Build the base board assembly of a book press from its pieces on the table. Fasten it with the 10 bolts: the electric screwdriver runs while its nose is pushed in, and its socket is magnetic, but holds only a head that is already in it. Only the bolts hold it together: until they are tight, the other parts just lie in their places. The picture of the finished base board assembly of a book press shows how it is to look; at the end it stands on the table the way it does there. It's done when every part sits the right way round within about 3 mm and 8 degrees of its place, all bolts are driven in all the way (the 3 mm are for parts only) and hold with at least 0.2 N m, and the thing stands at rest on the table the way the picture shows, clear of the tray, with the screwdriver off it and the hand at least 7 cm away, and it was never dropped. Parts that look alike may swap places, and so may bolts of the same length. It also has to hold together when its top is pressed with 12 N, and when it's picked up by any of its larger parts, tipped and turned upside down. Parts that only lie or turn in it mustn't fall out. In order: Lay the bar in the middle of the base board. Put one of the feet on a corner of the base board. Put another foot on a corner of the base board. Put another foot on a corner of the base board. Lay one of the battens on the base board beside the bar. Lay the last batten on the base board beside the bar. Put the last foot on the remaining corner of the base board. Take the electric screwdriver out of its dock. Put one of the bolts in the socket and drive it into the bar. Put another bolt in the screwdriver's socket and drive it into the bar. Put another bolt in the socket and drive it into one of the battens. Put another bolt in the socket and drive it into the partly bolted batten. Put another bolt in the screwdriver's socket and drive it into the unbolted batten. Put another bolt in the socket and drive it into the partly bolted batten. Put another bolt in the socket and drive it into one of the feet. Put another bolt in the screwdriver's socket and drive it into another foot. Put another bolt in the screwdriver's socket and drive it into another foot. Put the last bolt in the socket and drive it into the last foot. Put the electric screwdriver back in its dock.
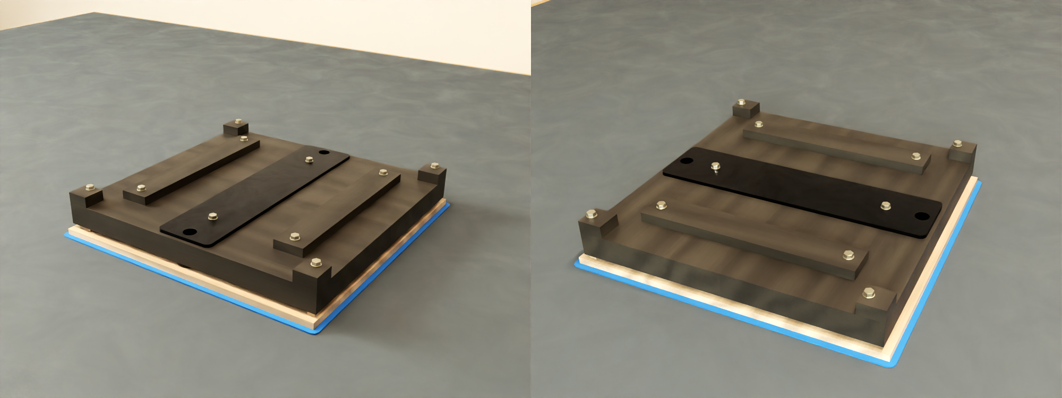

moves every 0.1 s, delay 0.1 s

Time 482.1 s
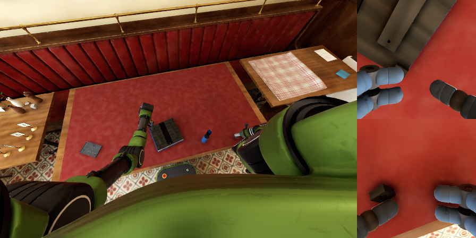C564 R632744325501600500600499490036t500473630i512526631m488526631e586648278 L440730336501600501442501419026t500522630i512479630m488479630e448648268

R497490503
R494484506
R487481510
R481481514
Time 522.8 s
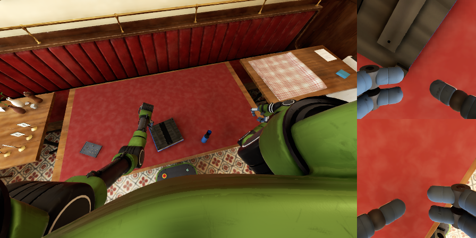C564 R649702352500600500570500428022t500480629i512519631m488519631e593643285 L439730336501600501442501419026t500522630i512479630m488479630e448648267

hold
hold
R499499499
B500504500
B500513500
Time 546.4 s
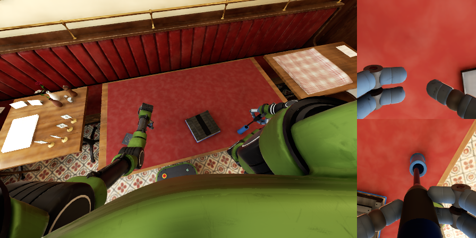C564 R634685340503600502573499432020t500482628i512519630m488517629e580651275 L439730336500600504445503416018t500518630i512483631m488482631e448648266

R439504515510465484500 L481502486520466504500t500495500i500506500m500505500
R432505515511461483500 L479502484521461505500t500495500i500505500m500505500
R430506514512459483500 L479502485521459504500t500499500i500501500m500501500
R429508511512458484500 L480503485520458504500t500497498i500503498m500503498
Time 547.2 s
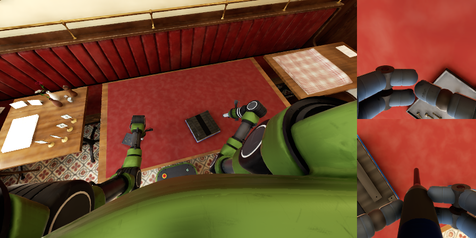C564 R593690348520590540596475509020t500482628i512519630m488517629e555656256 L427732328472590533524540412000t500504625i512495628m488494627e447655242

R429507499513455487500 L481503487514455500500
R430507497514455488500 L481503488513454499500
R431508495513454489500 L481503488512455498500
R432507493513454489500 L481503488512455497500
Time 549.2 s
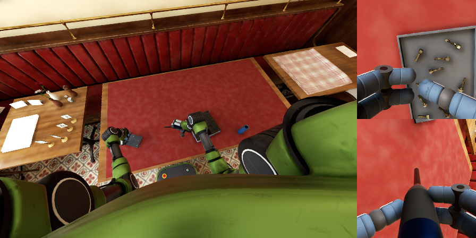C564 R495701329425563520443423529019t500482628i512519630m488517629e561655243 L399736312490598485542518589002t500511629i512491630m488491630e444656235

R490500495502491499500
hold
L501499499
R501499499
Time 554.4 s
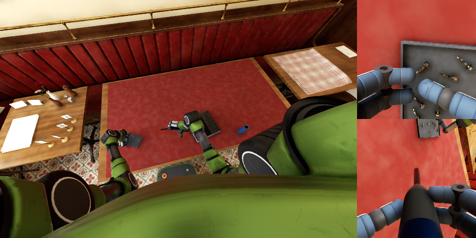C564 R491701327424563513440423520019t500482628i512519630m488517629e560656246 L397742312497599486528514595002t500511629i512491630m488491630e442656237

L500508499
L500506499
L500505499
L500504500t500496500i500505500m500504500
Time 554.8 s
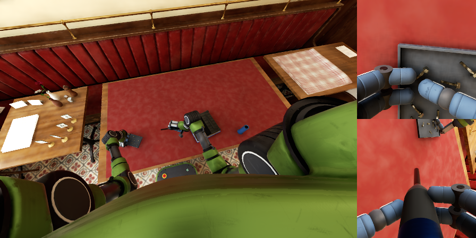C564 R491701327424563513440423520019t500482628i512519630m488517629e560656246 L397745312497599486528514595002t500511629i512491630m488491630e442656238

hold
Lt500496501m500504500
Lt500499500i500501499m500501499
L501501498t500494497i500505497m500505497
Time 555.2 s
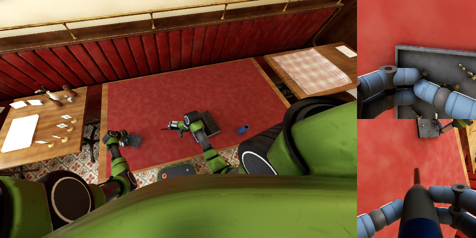C564 R491701327424563513440423520019t500482628i512519630m488517629e560656246 L396745312497599486528514595000t500506628i512495631m488495630e441656238

Lt500489492i500510494m500510494
L501500498t500487490i500512493m500512493
L500497499t500491493i500509495m500509495
L500494499t500490493i500509495m500508496
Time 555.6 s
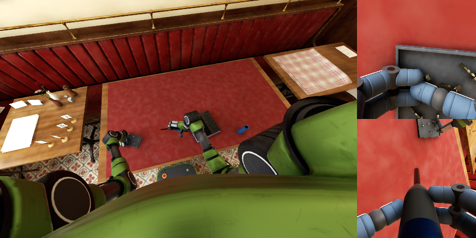C564 R491701327424563513440423520019t500482628i512519630m488517629e560656246 L397745312497599486528514595000t500503626i512498629m488498628e441656238

L500490499
L501486499
L501481499t500491494i500508496m500506496
L501481499t500492495i500507496m500506497
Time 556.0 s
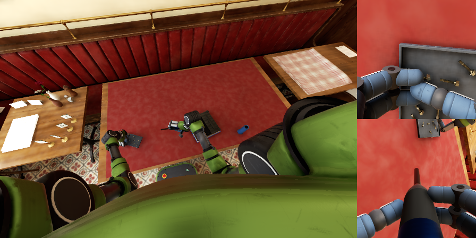C564 R491701327424563513440423520019t500482628i512519630m488517629e560656246 L397742312497599486528514595000t500503627i512498629m488499629e442656237

L501485499
Lt500493496i500505497m500505497
Lt500494497m500504498
L500498500t500495497i500504498
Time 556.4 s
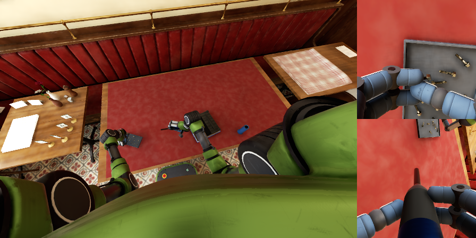C564 R491701327424563513440423520019t500482628i512519630m488517629e560656246 L397739312497599486528514595000t500503627i512498629m488498629e443656236

Lt500496498i500503498m500503498
Lt500497498m500503498
hold
Lt500496498
hold
hold
Lt500497498
Lm500503498
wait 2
Lt500496498
Lm500504498
hold
Lt500497498i500503498m500503498
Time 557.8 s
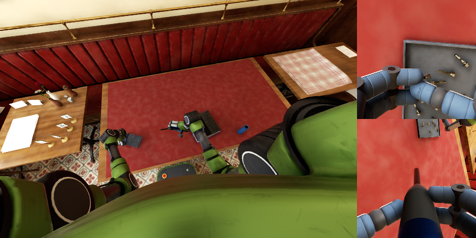C564 R491701327424563513440423520019t500482628i512519630m488517629e560656246 L397738312497599486528514595000t500503628i512498630m488497630e443656236

Li500502498
hold
Li500503498
Lt500496498m500504498
hold
R500499499 L504497500502502499500
R499499498 L511492502505508499500t500497498i500503498m500503498
L522489504509516498500t500498499i500502499m500503499
R499499498 L534489507514525497500
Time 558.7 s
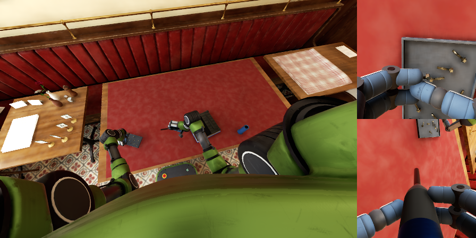C564 R491701327424563513440423520019t500482628i512519630m488517629e560656246 L398737312497599489531512594000t500502628i512497630m488497630e444656235

L544491510517532496500
L549492512519536495500t500499499i500501499m500502499
L551493512520538495500
L552493513521539495500
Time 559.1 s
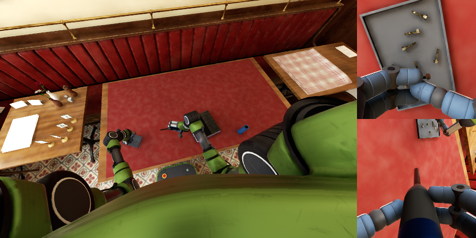C564 R490701327424563513440423520019t500482628i512519630m488517629e560656246 L411735316499600506560495580000t500503628i512497630m488497630e447656230

L552493513521539495500t500497498i500503498m500503498
L552493513521539495500m500504498
L551493513521538494500
L551494513520538494500
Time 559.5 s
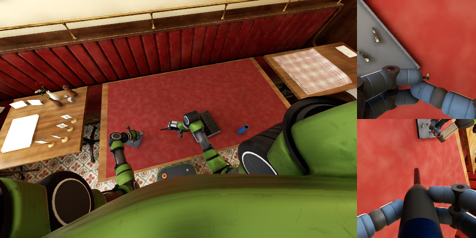C564 R490701327424563513440423520019t500482628i512519630m488517629e560656246 L427733321510596526586478546000t500503628i512497630m488497630e449656228

L551494514520538494500m500503498
L551494514520539495500
L550495514520539495500
L549494514520538495500
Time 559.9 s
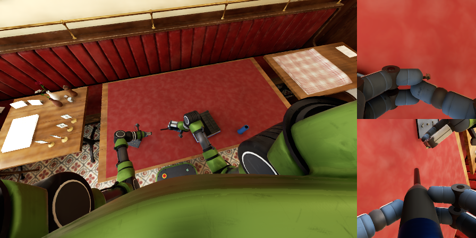C564 R490701327424563513440423520019t500482628i512519630m488517629e560656246 L445731327530587539595468496000t500503628i512497630m488497630e446656233

L545495512518534495500
L537495510515529495500
L526496507511521496500
L515497504
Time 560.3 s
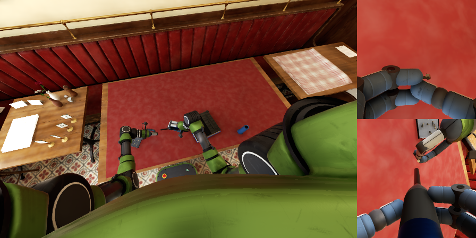C564 R490701327424563513440423520019t500482628i512519630m488517629e560656246 L457729330547578541586468461000t500503628i512497630m488497630e444655241

L507498501
hold
hold
hold
hold
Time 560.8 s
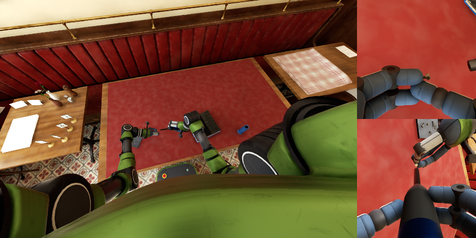C564 R490701327424563513440423520019t500482628i512519630m488517629e560656246 L459729331550576541584468456000t500503628i512497630m488497630e443655243

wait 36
R497501500504497499500 L501501499
R492505501511491498500 L501502499
R487509502517486496500 L502503499
R485512502520483496500 L501502499
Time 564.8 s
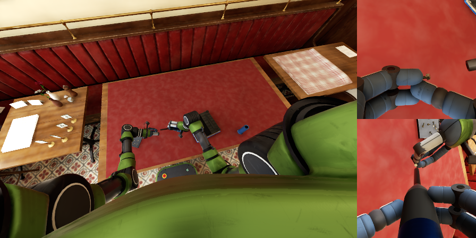C564 R489702327424563513439423516019t500482628i512519630m488517629e561656246 L459729331550576540584468456000t500503628i512497630m488497630e443655243

R488510502517486496500
hold
R497502500505496499500
hold
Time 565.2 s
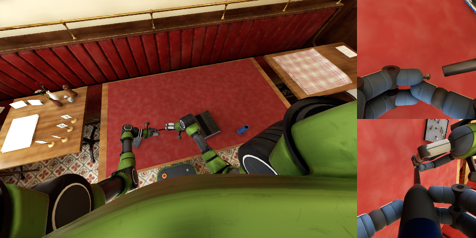C564 R485705328424564513435424492019t500482628i512519630m488517629e562656246 L459730331550576541584468456000t500503628i512497630m488497630e443655243

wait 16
Rt500518489
hold
hold
hold
hold
hold
hold
hold
hold
hold
Ri500484492
hold
hold
hold
hold
hold
hold
hold
hold
hold
hold
L501497500
L501495501
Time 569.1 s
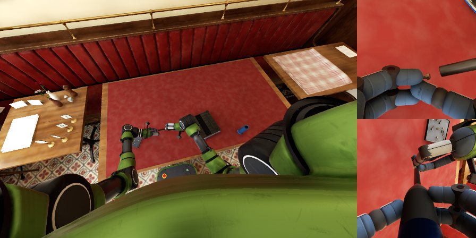C564 R485706328424564513435424491019t500482628i512519630m488517629e562656246 L459730331550576540584468456000t500503628i512497630m488497630e443655243

L502494501
L503494500
L504495499
L504496498
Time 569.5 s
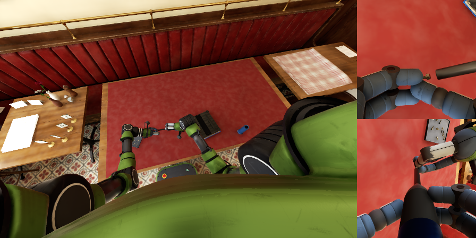C564 R485706328424564513435424491019t500482628i512519630m488517629e562656246 L460728331550576540584468456000t500503628i512497630m488497630e443655242

L503496499
L503497499
L503497499
hold
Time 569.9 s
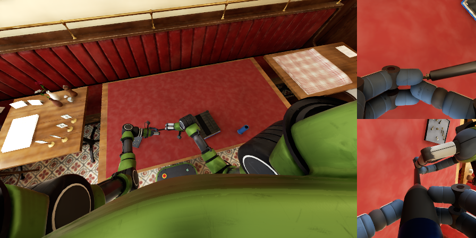C564 R485706328424564513435424491019t500482628i512519630m488517629e562656246 L461727331550576540584468456000t500503628i512497630m488497630e444655242

hold
L501498499
hold
hold
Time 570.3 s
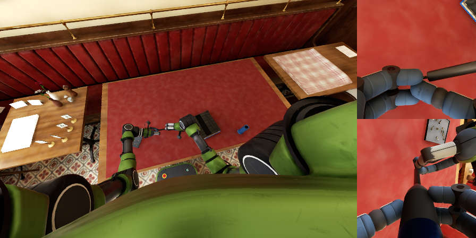C564 R485706328424564513435424491019t500482628i512519630m488517629e562656246 L461727331550576540584468456000t500503628i512497630m488497630e444655241

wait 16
Lt500498499i500502499m500502499
Lt500499500i500501499m500501499
Lt500500501i500500499
Lm500501500
L499500499t500501501m500501500
L497502500i500500499
L494505500
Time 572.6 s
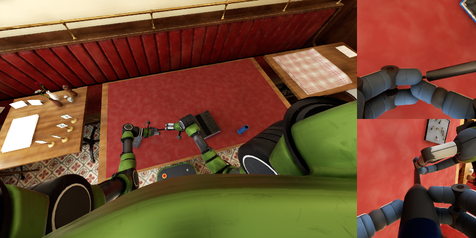C564 R485706328424564513435424491019t500482628i512519630m488517629e562656246 L461727331550576540584468456000t500503629i512496631m488496631e444655242

L492507501m500500499
L491508501
L491507502i500501500
L493506501m500501500
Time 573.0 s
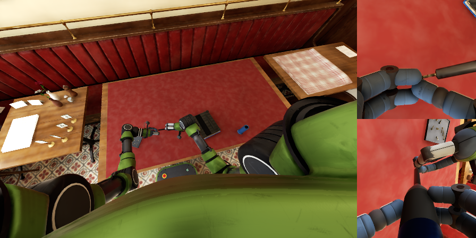C564 R485706328424564513435424491019t500482628i512519630m488517629e562656246 L459729332550576541584468456000t500504629i512496630m488496630e443655243

L495504500
L498502499500500501500m500501500
hold
hold
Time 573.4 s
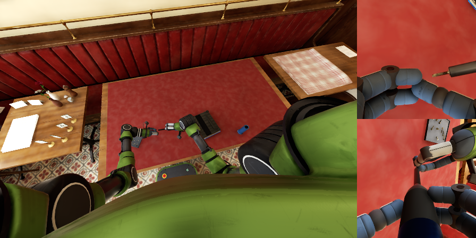C564 R485706328424564513435424491019t500482628i512519630m488517629e562656246 L457730332550576540584468456000t500504629i512497630m488496631e442655245

hold
L500499500
hold
hold
Lt500501500
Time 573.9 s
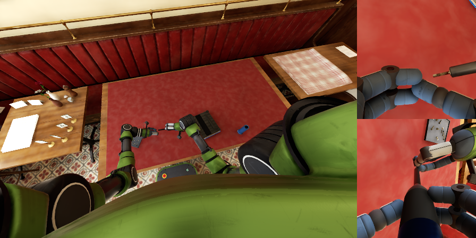C564 R485706328424564513435424491019t500482628i512519630m488517629e562656246 L457730332550577540584469456000t500504629i512497630m488496631e442655245

hold
hold
hold
hold
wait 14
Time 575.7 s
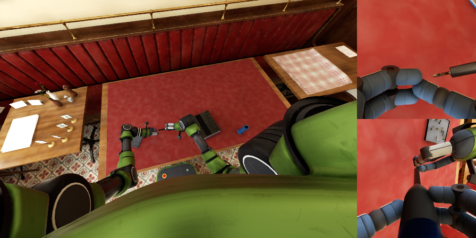C564 R485706328424564513435424491019t500482628i512519630m488517629e562656246 L457730332550577540584469456000t500505629i512497630m488496631e442655245

hold
hold
hold
hold
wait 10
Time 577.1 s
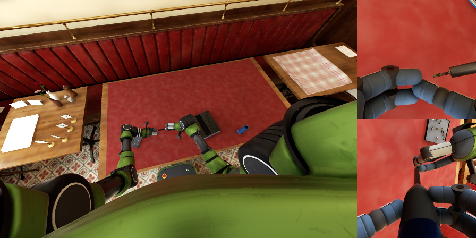C564 R485706328424564513435424491019t500482628i512519630m488517629e562656246 L457730332550577540584469456000t500505629i512497630m488496631e442655245

hold
hold
hold
hold
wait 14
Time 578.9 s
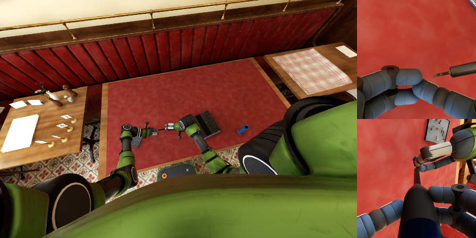C564 R485706328424564513435424491019t500482628i512519630m488517629e562656246 L457730332550577540584469456000t500505629i512497630m488496631e442655245

hold
hold
hold
hold
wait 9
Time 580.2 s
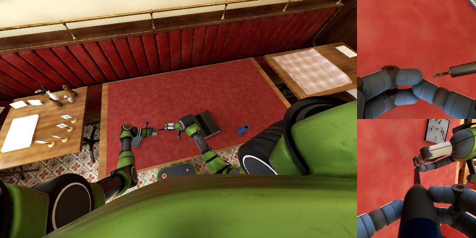C564 R485706328424564513435424491019t500482628i512519630m488517629e562656246 L457730332550577540584469456000t500505629i512497630m488496631e442655245

hold
hold
hold
hold
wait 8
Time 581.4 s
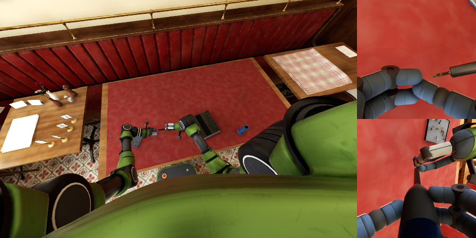C564 R485706328424564513435424491019t500482628i512519630m488517629e562656246 L457730332550577540584469456000t500505629i512497630m488496631e442655245

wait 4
Rm500486491
R506497501500499498500 L496500497500501502500i500499500
R516495506500498494500 L487501493498503507500t500502500i500497500m500498500
R530492514499497490500 L475502487496506513500t500505500i500495500m500495500
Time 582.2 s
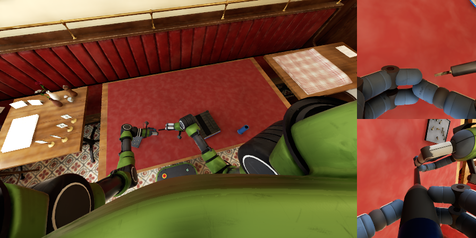C564 R486706328424564513435425490019t500482628i512519630m488516629e562656246 L457731332549577540584469455000t500505629i512496630m488496631e442655245

R543492523499496484500 L462503482494509519500t500505501i500495500m500494500
R552492530498496480500 L454504478492511524500i500496500
R556492534498495477500 L449504477492512527500m500498500
R558493536497495476500 L447505476491513528500t500501500
